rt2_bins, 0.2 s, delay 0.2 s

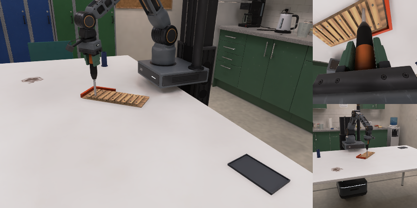R 496 114 187, -12 -8 -99, 56 -83 0, 33. Base. Camera 726 1208 469, -42 -81 -41, -89 45 3

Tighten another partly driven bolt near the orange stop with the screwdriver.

0 128 128 127 128 128 128 255 128 128 128
